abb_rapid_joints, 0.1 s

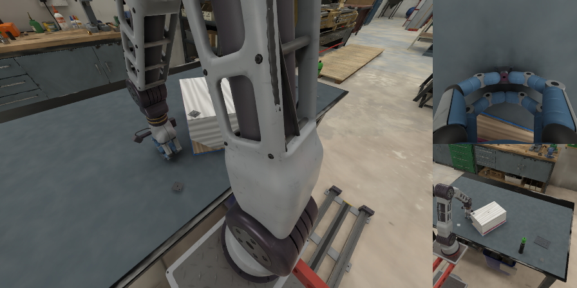R joints -5 15 130 -1 35 1, 715 32 4, 0 0 -100, 100 7 0, 11, tips 18 -14 130, 18 13 131, -18 6 129, -18 -6 130. Torso joints 221. Base. Camera 311 138 435, 53 -45 -72, -65 -76 0
MoveAbsJ [-4.7,15.0,130.2,-0.5,34.8,0.8], vmax, fine, tool0;
g_MoveTo 10.9;
Set_thumb [18.4,-14.0,130.5];
Set_index [18.4,12.9,130.7];
Set_middle [-18.4,6.1,129.5];
Set_ring [-18.4,-6.2,129.6];
Set_torso [221.4];
Set_base [0.0,0.0,0.0];

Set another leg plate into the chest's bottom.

MoveAbsJ [-4.7,14.3,129.9,-0.5,35.8,0.8], vmax, fine, tool0;
g_MoveTo 0.0;
Set_thumb [18.4,-10.2,128.4];
Set_index [18.4,7.8,127.3];
Set_middle [-18.4,2.1,127.2];
Set_ring [-18.4,-2.1,127.1];
Set_base [0.0,0.1,0.0];
